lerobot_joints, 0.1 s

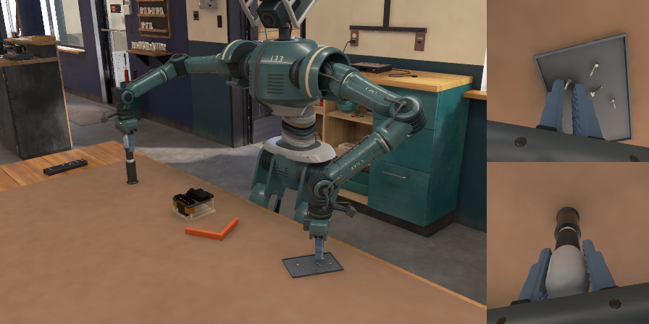R joints 70 79 -87 87 87 -73 7, 411 -506 152, 0 0 -100, 2 -100 0, 34. L joints 15 79 -56 106 65 -55 -23, 299 426 20, 0 0 -100, 80 60 0, 11. Torso joints 458. Base. Camera 1211 1233 722, -59 -74 -33, -77 63 -3
{"right_j1.pos": 70.2, "right_j2.pos": 79.1, "right_j3.pos": -87.3, "right_j4.pos": 87.3, "right_j5.pos": 87.1, "right_j6.pos": -73.1, "right_j7.pos": 7.1, "right_grip.pos": 31, "left_j1.pos": 15.0, "left_j2.pos": 79.4, "left_j3.pos": -55.8, "left_j4.pos": 105.8, "left_j5.pos": 64.8, "left_j6.pos": -55.4, "left_j7.pos": -22.5, "left_grip.pos": 10, "t1.pos": 458.4, "forward.pos": 0.0, "left.pos": 0.0, "turn_left.pos": 0.0}

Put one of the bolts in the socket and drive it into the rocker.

{"right_j1.pos": 70.2, "right_j2.pos": 79.1, "right_j3.pos": -87.3, "right_j4.pos": 87.3, "right_j5.pos": 87.1, "right_j6.pos": -73.0, "right_j7.pos": 7.2, "right_grip.pos": 0, "left_j1.pos": 14.7, "left_j2.pos": 78.9, "left_j3.pos": -56.0, "left_j4.pos": 105.2, "left_j5.pos": 64.3, "left_j6.pos": -55.0, "left_j7.pos": -22.5, "left_grip.pos": 10, "t1.pos": 458.4, "forward.pos": 0.1, "left.pos": 0.0, "turn_left.pos": 0.0}
